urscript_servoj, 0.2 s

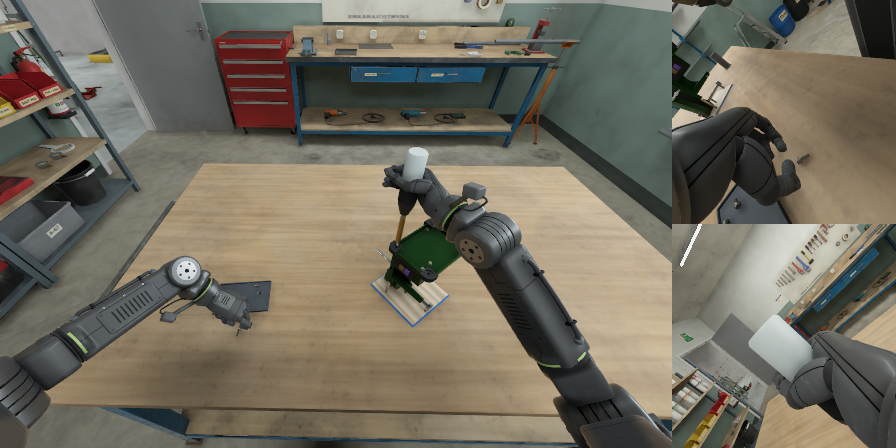R joints 23 33 -19 120 38 -33 97, 562 -98 390, 34 94 2, 94 -34 2, 0, tips 15 42 99, 17 45 104, 4 36 100, -11 40 102, -24 63 92. L joints 34 50 -53 82 97 -71 -90, 438 249 22, 1 0 -100, 22 98 0, 5, tips 15 -27 90, 16 -52 92, 6 -36 59, -8 -34 51, -18 -33 47. Torso joints 756. Base. Camera 137 1 670, 72 0 -69, 0 -100 0
servoj([0.4037, 0.5736, -0.3307, 2.0974, 0.6556, -0.5830, 1.6995]) # right
rq_move(255) # right
set_thumb([0.015, 0.042, 0.099]) # right
set_index([0.017, 0.045, 0.104]) # right
set_middle([0.004, 0.036, 0.100]) # right
set_ring([-0.011, 0.040, 0.102]) # right
set_little([-0.024, 0.063, 0.092]) # right
servoj([0.5903, 0.8773, -0.9266, 1.4279, 1.6930, -1.2422, -1.5667]) # left
rq_move(240) # left
set_thumb([0.015, -0.027, 0.090]) # left
set_index([0.016, -0.052, 0.092]) # left
set_middle([0.006, -0.036, 0.059]) # left
set_ring([-0.008, -0.034, 0.051]) # left
set_little([-0.018, -0.033, 0.047]) # left
set_torso([0.756])
set_base([0.000, 0.000, 0.0000])

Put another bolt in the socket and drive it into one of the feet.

servoj([0.4068, 0.5759, -0.3312, 2.0999, 0.6556, -0.5899, 1.7003]) # right
set_thumb([0.023, 0.067, 0.081]) # right
set_index([0.016, 0.018, 0.087]) # right
set_middle([0.004, 0.035, 0.099]) # right
set_ring([-0.010, 0.039, 0.103]) # right
servoj([0.5928, 0.8770, -0.9254, 1.4264, 1.6947, -1.2449, -1.5674]) # left
rq_move(238) # left
set_thumb([0.015, -0.027, 0.091]) # left
set_index([0.016, -0.053, 0.092]) # left
set_middle([0.006, -0.037, 0.062]) # left
set_ring([-0.008, -0.034, 0.054]) # left
set_little([-0.018, -0.033, 0.048]) # left
set_base([0.000, 0.000, -0.0001])
